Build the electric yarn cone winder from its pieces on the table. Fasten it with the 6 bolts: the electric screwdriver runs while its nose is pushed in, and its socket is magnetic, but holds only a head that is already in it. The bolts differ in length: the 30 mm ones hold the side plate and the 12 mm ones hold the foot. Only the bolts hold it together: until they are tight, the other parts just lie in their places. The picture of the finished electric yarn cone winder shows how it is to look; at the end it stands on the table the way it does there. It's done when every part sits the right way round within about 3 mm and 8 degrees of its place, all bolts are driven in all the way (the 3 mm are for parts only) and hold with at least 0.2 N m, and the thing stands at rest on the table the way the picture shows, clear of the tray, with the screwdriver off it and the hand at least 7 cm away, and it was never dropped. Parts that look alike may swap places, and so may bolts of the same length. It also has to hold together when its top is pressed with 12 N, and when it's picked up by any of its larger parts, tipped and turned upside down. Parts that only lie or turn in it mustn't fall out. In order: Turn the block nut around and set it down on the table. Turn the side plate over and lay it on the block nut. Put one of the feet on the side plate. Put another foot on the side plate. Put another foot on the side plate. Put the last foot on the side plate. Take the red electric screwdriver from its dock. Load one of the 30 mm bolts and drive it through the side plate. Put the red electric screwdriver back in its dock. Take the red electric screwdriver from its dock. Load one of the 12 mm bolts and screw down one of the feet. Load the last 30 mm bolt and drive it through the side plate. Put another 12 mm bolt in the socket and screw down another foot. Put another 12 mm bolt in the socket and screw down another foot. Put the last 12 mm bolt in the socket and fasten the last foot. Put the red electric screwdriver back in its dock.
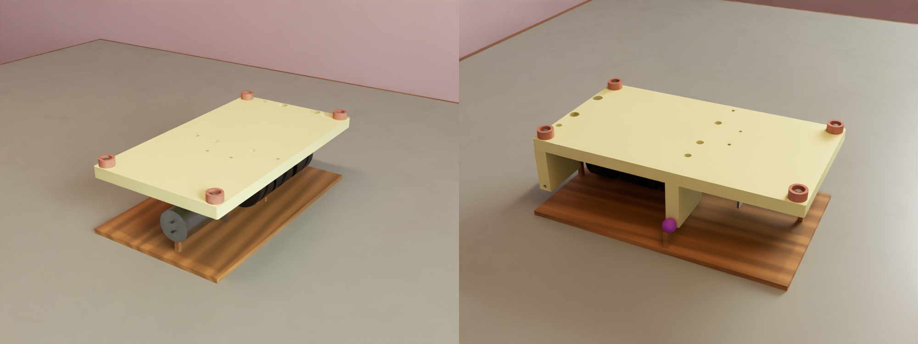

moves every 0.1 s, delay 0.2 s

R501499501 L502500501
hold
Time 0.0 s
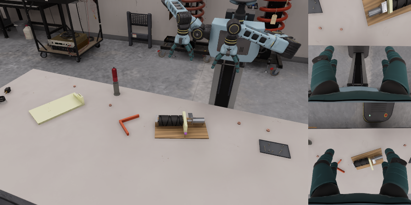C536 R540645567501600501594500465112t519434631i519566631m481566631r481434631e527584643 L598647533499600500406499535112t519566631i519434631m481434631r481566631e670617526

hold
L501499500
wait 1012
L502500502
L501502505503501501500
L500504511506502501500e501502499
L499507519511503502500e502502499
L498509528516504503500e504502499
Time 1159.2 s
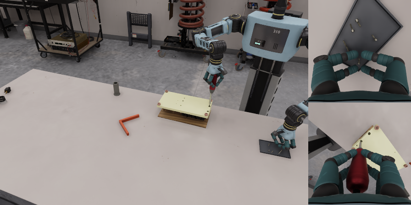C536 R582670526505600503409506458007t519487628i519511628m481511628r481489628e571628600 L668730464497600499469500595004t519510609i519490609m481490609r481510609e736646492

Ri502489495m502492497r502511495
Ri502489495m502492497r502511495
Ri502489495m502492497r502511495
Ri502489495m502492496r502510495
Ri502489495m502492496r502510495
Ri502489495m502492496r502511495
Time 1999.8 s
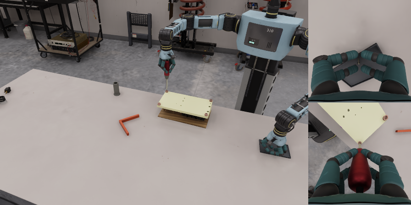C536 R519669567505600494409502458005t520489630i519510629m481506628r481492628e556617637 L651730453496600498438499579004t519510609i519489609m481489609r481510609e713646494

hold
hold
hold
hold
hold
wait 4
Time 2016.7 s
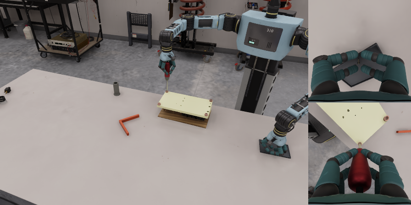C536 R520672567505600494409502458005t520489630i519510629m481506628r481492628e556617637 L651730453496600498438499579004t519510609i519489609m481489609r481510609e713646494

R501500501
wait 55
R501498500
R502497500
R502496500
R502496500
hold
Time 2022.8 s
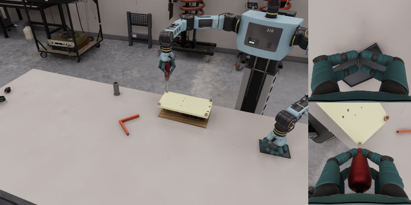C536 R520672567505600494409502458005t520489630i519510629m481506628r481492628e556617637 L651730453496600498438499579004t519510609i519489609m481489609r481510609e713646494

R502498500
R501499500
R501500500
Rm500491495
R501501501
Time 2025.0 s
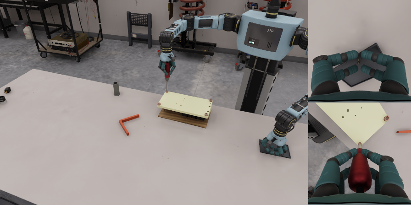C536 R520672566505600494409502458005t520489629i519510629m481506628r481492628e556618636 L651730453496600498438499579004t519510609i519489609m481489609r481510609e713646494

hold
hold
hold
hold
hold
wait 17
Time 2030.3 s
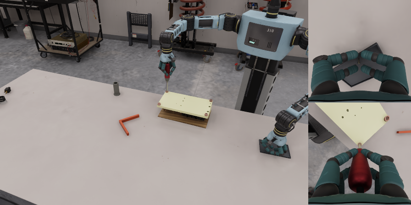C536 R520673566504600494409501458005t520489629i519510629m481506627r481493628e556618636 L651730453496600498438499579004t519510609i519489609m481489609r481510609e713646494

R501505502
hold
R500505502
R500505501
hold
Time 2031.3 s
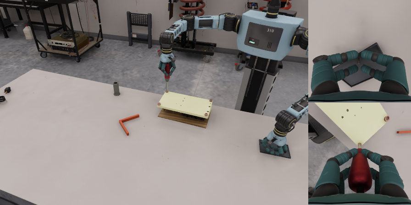C536 R520674566504600494409501458005t520489629i519510629m481506627r481493628e556618636 L651730453496600498438499579004t519510609i519489609m481489609r481510609e713646494

R500506501
hold
R500505501
hold
hold
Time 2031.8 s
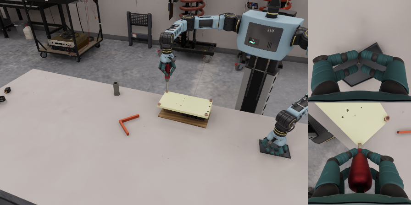C536 R520674566504600494409501458005t520489629i519510629m481506627r481493628e556618636 L652730453496600498438499579004t519510609i519489609m481489609r481510609e713646494

hold
R501506502
hold
hold
R500505501
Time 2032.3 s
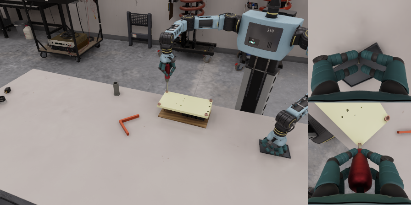C536 R520674566504600494409501458005t520489629i519510629m481506627r481493628e556618636 L652730453496600498438499579004t519510609i519489609m481489609r481510609e713646494

R500505501
hold
hold
hold
R500506501
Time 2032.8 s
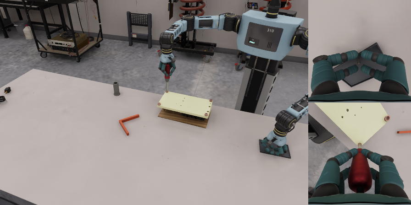C536 R520674566504600494409501458005t520489629i519510629m481506627r481493628e556618636 L651730453496600498438499579004t519510609i519489609m481489609r481510609e713646494

hold
hold
R501505502
hold
R500505502r500511495
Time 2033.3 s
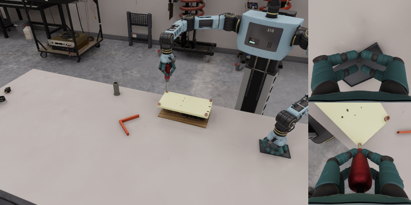C536 R520674566504600494409501458005t520489629i519510629m481506627r481493628e556618636 L652730453496600498438499579004t519510609i519489609m481489609r481510609e713646494

hold
R500506501
hold
hold
hold
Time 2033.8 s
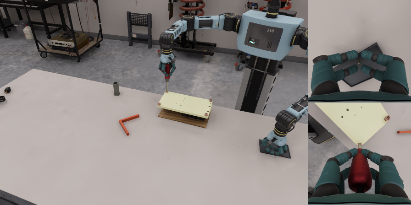C536 R520675566504600494409501458005t520489629i519510629m481506627r481493628e556618636 L652730453496600498438499579004t519510609i519489609m481489609r481510609e713646494

hold
R500505502
hold
hold
hold
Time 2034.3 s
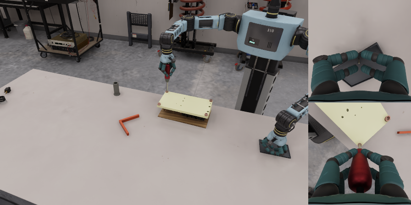C536 R520675566504600493410501457006t520489629i519510629m481506627r481493628e556619636 L652730453496600498438499579004t519510609i519489609m481489609r481510609e713646494

Re511572485
hold
hold
hold
hold
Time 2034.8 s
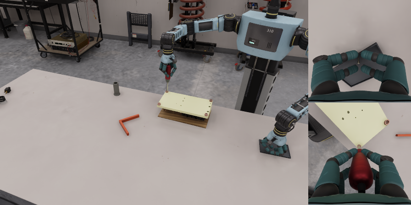C536 R520674564503600494411500455006t520488630i519511630m481506627r481493628e557631633 L651730453496600498438499579004t519510609i519489609m481489609r481510609e713646493

Rr500511495
hold
hold
hold
hold
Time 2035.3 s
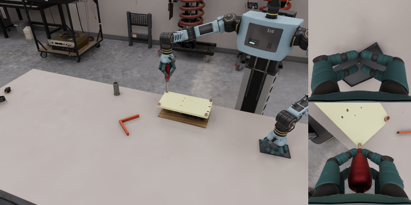C536 R520675566504600493409501458006t520489629i519511629m481506627r481493628e559636633 L652730453496600498438499579004t519510609i519489609m481489609r481510609e713646493

hold
hold
hold
hold
Rr500511494
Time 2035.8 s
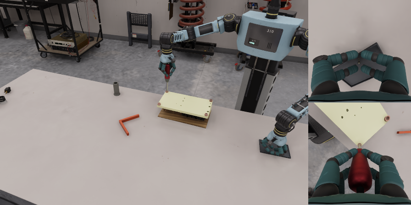C536 R520675566504600493409501458006t520489629i519511629m481506627r481493628e559636633 L652730453496600498438499579004t519510609i519489609m481489609r481510609e713646493

Rm500489494
hold
hold
hold
hold
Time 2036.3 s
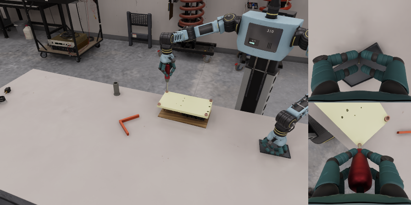C536 R520675566504600493409501458006t520489629i519511629m481506627r481493628e559636633 L652730453496600498438499579004t519510609i519489609m481489609r481510609e713646493

hold
hold
hold
hold
hold
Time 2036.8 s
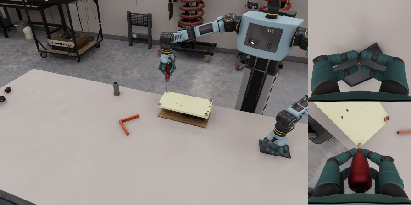C536 R520675566504600493409501458006t520489629i519511629m481506627r481493628e559636633 L652730453496600498438499579004t519510609i519489609m481489609r481510609e713646493

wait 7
Ri500486493
hold
hold
Rr500512494
hold
hold
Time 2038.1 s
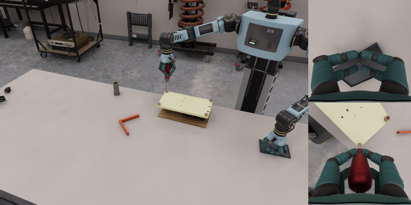C536 R520675566504600493409501458006t520489629i519511629m481506627r481493628e559636633 L652730453496600498438499579004t519510609i519489609m481489609r481510609e713646493

hold
hold
Ri500486494
hold
hold
hold
hold
hold
hold
Rm500488494
hold
hold
hold
hold
hold
hold
hold
hold
hold
hold
hold
Rm500488493
hold
hold
hold
hold
hold
Ri500487495
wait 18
Rm500487493
hold
hold
hold
hold
hold
hold
hold
hold
hold
hold
hold
hold
hold
hold
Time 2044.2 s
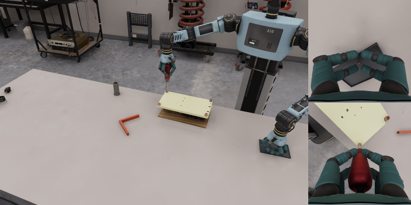C536 R520675566504600493409501458006t520489629i519511629m481506627r481493628e559636633 L652730453496600498438499579004t519510609i519489609m481489609r481510609e713646493

Rr500513493
hold
hold
hold
hold
hold
hold
hold
Rm500487492
hold
hold
hold
Rr500512494
hold
hold
Ri500488496
hold
Rt499508497
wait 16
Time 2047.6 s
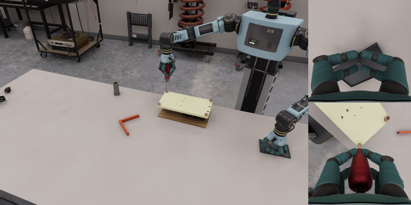C536 R520675566504600493409501458006t520489629i519511629m481506627r481493627e559636633 L652730453496600498438499579004t519510609i519489609m481489609r481510609e713646493

hold
hold
hold
hold
hold
Ri500487495
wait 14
R500502501 L499500500499500501500
R500495501r500513493 L498502498495499505500
R500486501 L497504496493499509500
R501475501 L497506496492499510500
R501469501m500486492 L498508498493499509500
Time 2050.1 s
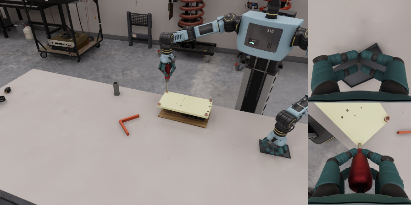C536 R520674566505600493409501458006t520489629i519511630m481506627r481493627e558636633 L651730453494600496438500578004t519510609i519489609m481489609r481510609e715646493

R502473501 L500508500
L501508501
hold
L500503500
Lm500500501
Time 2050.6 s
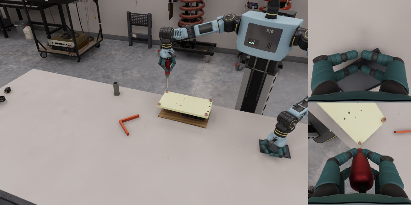C536 R520666566504600494409501458006t520489629i519511630m481506627r481493627e558633631 L650733452485598488437500578004t519510609i519489609m481490609r481510609e718648494

hold
hold
Lm500499502
hold
Lr500501502
hold
Lm500498503
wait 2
Rt498508497r500512494
Lm500497503
hold
Lr500502502
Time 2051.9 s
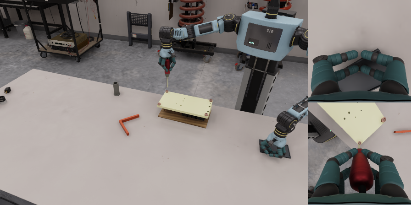C536 R519666566505600494409502458006t520489630i519511630m481506627r481493627e558633631 L650733452485598488437500578004t519510609i519489609m481491609r481510609e718648494

hold
hold
Lm500496503
hold
hold
Rm500487493
hold
Lm500496503
Ri500486494 Lr500502503
Lm500495504r500503503
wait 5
Lm500495504
Lt500497499i500502500m500499503r500500502
Lt500495500i500505500m500504501r500496501
L501503500r500495500
L501504500t500497500i500505500m500505500r500495500
Lt500498499i500502499m500502499r500498499
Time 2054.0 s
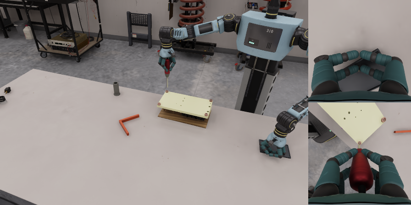C536 R519666566505600494409502458006t520489630i519511630m481506627r481493628e558633631 L650733452485598488437500578000t519506609i519492609m481493609r481507609e718648494

Lt500497497i500505496m500504497r500496497
Lt500496496i500506495m500506496r500495496
Lt500496497r500495497
L501501501i500505497m500504499r500497499
L501500501i500505497m500504498r500496498
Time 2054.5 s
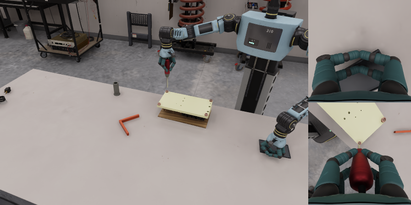C536 R519666566505600494409502458006t520489630i519511630m481506627r481493628e558633631 L650734452485598488437500578000t519505609i519494609m481495607r481505607e718648494

Li500505496
L501500501500497500500
Ri500486493 L502499500500493500500
L503500499500488500500
L504500498500483500500
L505500498500479500500
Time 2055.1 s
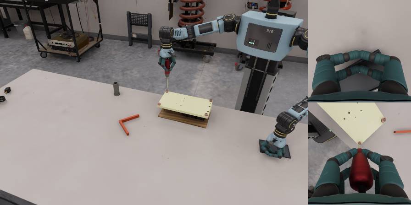C536 R519666566505600494409502458006t520489630i519511630m481506627r481493628e558633631 L650734451486598488434500575000t519505609i519494609m481495608r481505608e718648494

L505500497499477500500e496499500
L506500497499477500500
L506500497499477500500
L505500498500479500500
L504500499500483500500
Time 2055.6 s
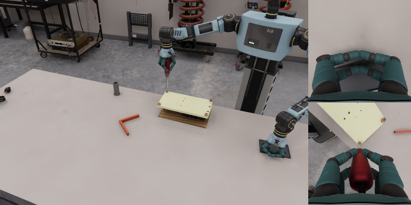C536 R519666566505600494409502458006t520489630i519511630m481506627r481493628e558633631 L651734450490598484415500553000t519505609i519494609m481495608r481505608e717648494

L503500499500489500500t500498498i500504497m500503498r500497498
Lt500501499i500500499m500499500r500501500
Lt500504500i500497500m500496501r500504501
Lt500505500i500496500m500495501r500505501
Lt500504501m500494502r500506502
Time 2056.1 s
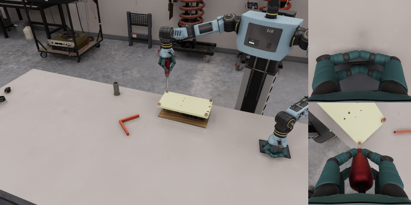C536 R519666566505600494409502458006t520489630i519511630m481506627r481493628e558633631 L652734449493598482407500536000t519506608i519493609m481495608r481505608e717648495

Lm500495502r500505502
Lm500496502r500505502
Lr500504502
Lm500497502
L501501501502500500500
L501502500503500499500r500502502
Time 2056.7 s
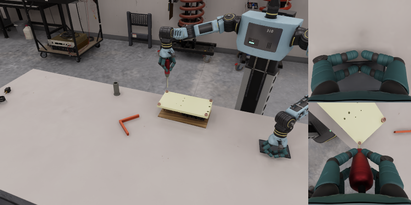C536 R519666566505600494409502458006t520489630i519511630m481506627r481493628e558633631 L653733449493598482407500536005t519511609i519489609m481489608r481511608e717648495

L501502500505500498500m500498502
L501503500505500498500
L501503500506500498500r500501503
Rr500511494 L501503500506500498500m500499503
L501503499506500498500
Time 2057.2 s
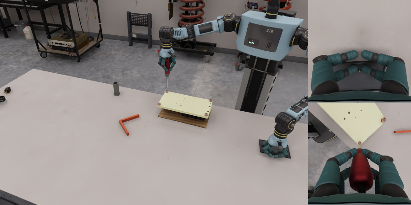C536 R519666566505600494409502458006t520489630i519511630m481506627r481493628e558633631 L653734449495599488407500536005t519511609i519489609m481489608r481511608e714649495

L501504499505500498500
L501504500504500498500
L501504500503500499500m500499502
hold
Rt499509496 Lr500501502
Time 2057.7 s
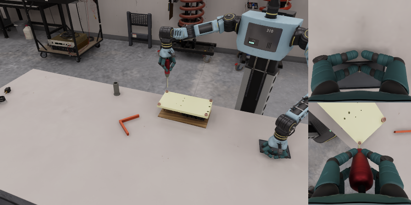C536 R519666566505600494409502458006t520489630i519511630m481506627r481493628e558633631 L653734449498600496407500536005t519511609i519489609m481489609r481511609e709649495

hold
hold
hold
hold
hold
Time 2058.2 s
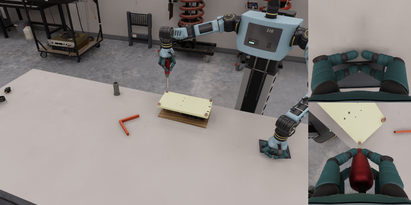C536 R519666566505600494409502458006t520489630i519511630m481506627r481493628e558633631 L652734449499600497407500536005t519511609i519489609m481490609r481510609e708649495

Ri500485493m500488493 Lm500500502
hold
hold
hold
Lr500501502
Lm500499502
hold
hold
hold
Lm500498502
hold
hold
Lr500501502
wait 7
Rr500511495 Lm500498502
hold
hold
hold
Ri500485492
hold
hold
hold
Rm500488494
Lr500502502
hold
hold
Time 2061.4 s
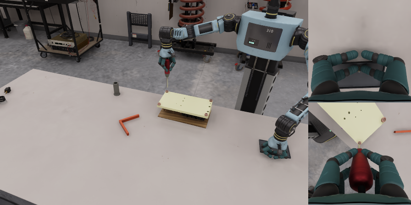C536 R519666566505600494409502458006t520489630i519511630m481506627r481493628e558633631 L652734449499600497407500536005t519511609i519489609m481490609r481510609e708649495

Rr500512494
hold
Lr500502503
hold
hold
hold
hold
hold
Lm500497503
hold
hold
hold
hold
hold
Lr500503503
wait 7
Rt498508497
hold
L501501500
L502499500
L502497500
L502496500
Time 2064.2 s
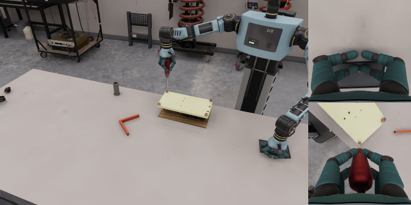C536 R519666566505600494409502458006t520489630i519511630m481506627r481493628e558633631 L652734449499600497407500536005t519511609i519489609m481490609r481510609e708649495

hold
L502498501
Lm500501499r500499499
L502501501m500502498r500498498
L501503501
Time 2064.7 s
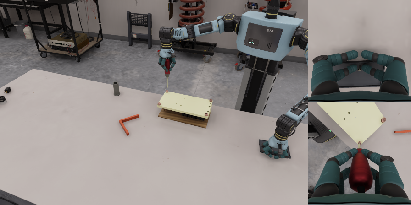C536 R519666566505600494409502458006t520489630i519511630m481506627r481493628e558633631 L653733449498600497407500536005t519511609i519489609m481487612r481513612e710649495

L501505501m500502498
L501504501r500499499
hold
hold
hold
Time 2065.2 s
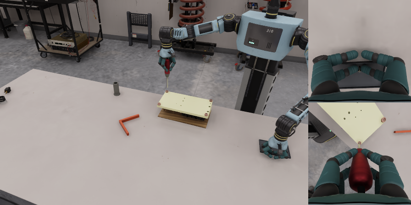C536 R519666566505600494409502458006t520489630i519511630m481506627r481493628e558633631 L653734449498600497407500536005t519511609i519489609m481490609r481510609e709649495

hold
L501502501
hold
Lm500499502
Lr500501502
hold
hold
hold
hold
Lm500499502
Lr500502503
Lm500499503
hold
Lm500498503
hold
hold
hold
hold
hold
hold
Lm500497503r500503503
hold
hold
hold
hold
hold
Lm500496503
hold
hold
Ri500485493 Lr500504503
hold
hold
hold
hold
Lm500496503
hold
hold
hold
hold
Lm500495503r500505503
hold
hold
Lm500496503
hold
hold
hold
hold
Lm500497503r500503503
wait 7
Lm500498503
hold
Lr500502503
hold
hold
Lm500498503r500502503
hold
hold
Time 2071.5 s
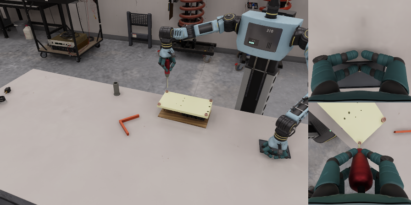C536 R519666566505600494409502458006t520489630i519511630m481506627r481493628e558633631 L653734449499600497407500536005t519511609i519489609m481489610r481511609e709649495

hold
hold
hold
hold
Rm500488493
Lr500501502
Lm500499502
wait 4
L501501501
L501499501
L502497501
Lm500499501
R502498501
Lm500500499r500500499
L501500502m500501498
L501502502r500499498
